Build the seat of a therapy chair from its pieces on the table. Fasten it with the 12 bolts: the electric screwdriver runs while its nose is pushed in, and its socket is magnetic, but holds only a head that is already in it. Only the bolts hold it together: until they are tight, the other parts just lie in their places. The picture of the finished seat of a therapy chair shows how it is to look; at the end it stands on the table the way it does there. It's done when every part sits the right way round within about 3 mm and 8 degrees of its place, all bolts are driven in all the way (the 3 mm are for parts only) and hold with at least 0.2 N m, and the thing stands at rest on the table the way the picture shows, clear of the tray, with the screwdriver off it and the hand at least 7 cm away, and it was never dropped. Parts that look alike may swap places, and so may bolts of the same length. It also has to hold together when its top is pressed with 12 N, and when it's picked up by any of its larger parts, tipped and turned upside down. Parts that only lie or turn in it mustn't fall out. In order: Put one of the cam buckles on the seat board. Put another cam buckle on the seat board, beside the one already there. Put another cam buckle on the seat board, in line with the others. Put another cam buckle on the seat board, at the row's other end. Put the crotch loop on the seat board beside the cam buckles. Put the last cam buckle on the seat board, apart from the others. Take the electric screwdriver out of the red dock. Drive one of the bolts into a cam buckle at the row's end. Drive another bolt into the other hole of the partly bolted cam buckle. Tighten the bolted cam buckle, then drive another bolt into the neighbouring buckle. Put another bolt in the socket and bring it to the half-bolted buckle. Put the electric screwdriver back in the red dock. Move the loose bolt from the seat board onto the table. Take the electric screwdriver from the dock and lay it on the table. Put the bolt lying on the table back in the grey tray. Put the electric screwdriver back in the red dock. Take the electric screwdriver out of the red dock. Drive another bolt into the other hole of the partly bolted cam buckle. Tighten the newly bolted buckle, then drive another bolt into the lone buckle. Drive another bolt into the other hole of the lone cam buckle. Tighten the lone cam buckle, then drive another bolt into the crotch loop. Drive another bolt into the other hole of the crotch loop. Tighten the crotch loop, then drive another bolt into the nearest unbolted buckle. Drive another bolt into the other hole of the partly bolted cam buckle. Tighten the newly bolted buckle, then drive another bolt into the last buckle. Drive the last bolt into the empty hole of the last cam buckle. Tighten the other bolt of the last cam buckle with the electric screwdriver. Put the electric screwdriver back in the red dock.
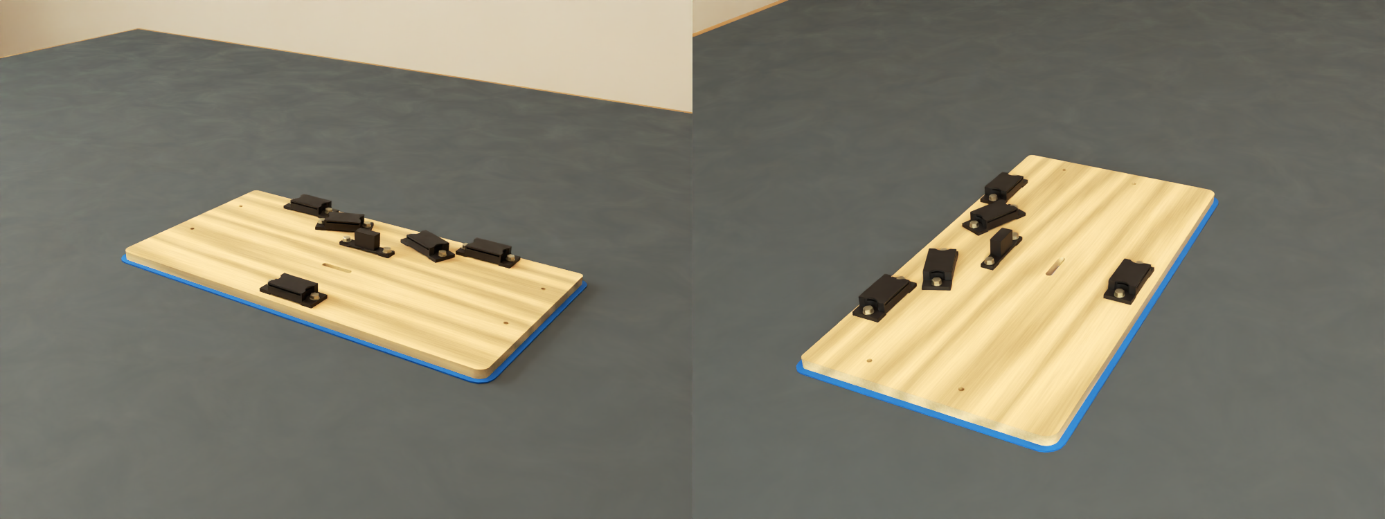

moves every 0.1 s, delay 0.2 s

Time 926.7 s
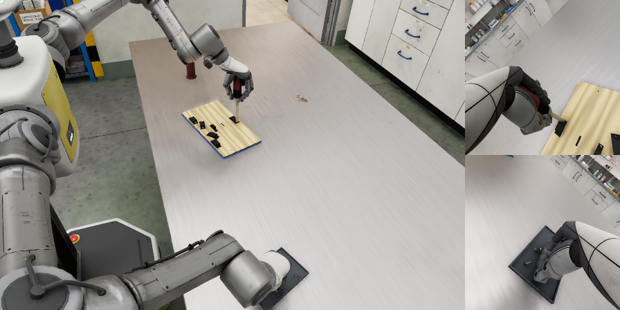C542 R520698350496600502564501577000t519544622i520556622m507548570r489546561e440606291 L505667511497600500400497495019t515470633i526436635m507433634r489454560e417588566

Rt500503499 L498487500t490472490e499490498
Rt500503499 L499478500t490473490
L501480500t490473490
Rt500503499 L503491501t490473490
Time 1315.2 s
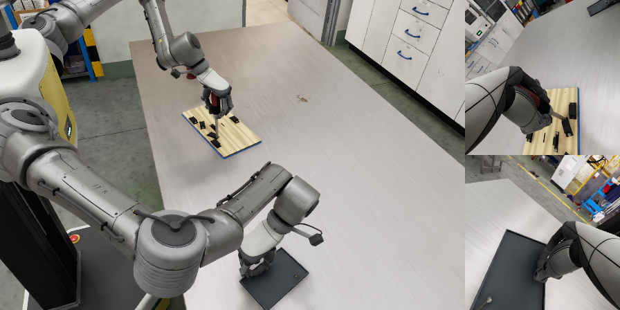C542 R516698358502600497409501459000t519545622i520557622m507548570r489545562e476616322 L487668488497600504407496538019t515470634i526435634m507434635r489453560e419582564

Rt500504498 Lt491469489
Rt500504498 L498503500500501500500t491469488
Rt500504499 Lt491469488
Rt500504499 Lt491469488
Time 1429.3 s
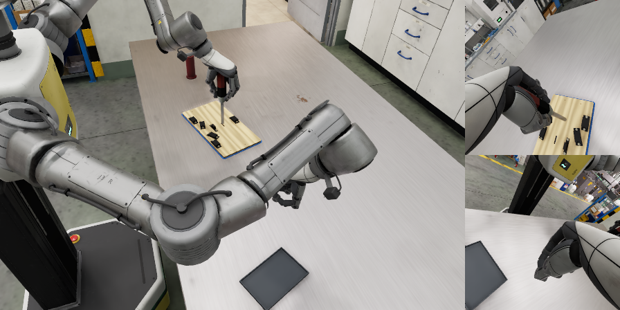C542 R532660382500600500412500547000t519547622i520556623m507548569r489546562e482611331 L492650493496600502401496510019t515470634i526435634m507434635r489453560e414561558

L497485550501479500500t494469488
L495487548501480500500t494469488
L494488549501480500500t494469488e482496508
L493489549501479500500t494469488
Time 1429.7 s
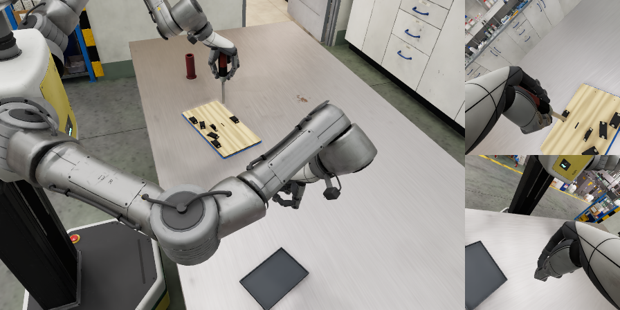C542 R533661382500600500412500547000t519547622i520556623m507548569r489546562e482611331 L492644515496600501403496478019t515470634i526435634m507434635r489453560e404559563

L490490549501479500500t494469488
L487491549501480500500t494469488e482499507
L485493549501480500500t494469488
L485494548501480500500t494469488
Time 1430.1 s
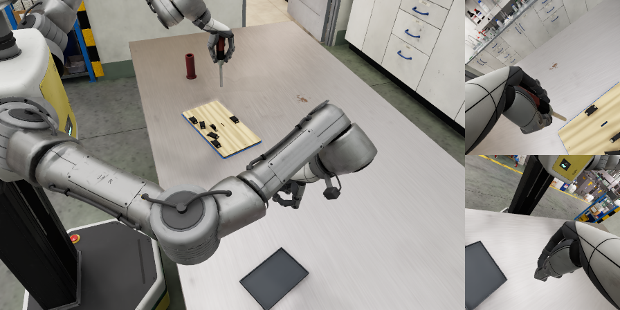C542 R533661382500600500412500547000t519547622i520556623m507548569r489546562e482611331 L489640536496600500414496449019t515470634i526435634m507434635r489453560e394558567

L483496548501480501500t494469488e486502506
L481497548501479501500t494469488
L479496547501479500500t494469489
L475496545501479500500t494469489
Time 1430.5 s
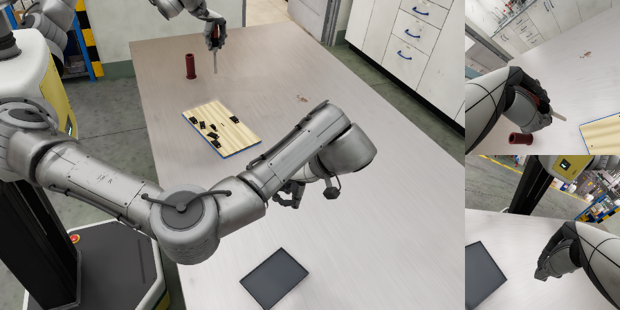C542 R532660382500600499412500547000t519547622i520556623m507548569r489546562e482611331 L482638557495600499433496426019t515470634i526435634m507434635r489453560e386559571

L472497544501478500500t494469488e484511509
L470498543501477500500t494469488
L469499542500476501500t494469488
L468500540500475501500t494469488
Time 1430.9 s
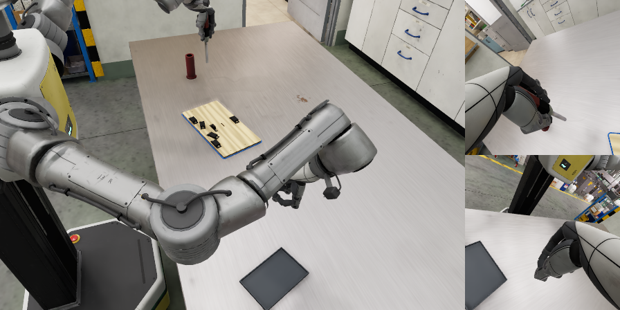C542 R532660382500600499412500547000t519547622i520556623m507548569r489546562e482611331 L472637576497600497461496408019t515470634i526435634m507434635r489453560e376563575

L469501537501476501500t494469488
L472502536501477501500t494469488
L478503529501481501500t494469489
L484502520501486501500t494469489
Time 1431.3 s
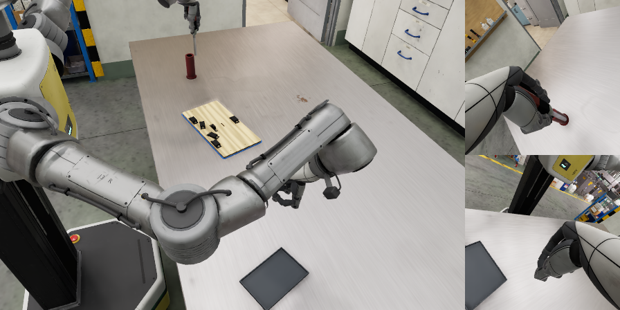C542 R532660382500600499412500547000t519547622i520556623m507548569r489546562e482611331 L459638593497600495496495400019t515470634i526435634m507434635r489453560e370566577

L491500510501493500500t494469489
L496498503t494469488
Lt494469488
Lt494469488
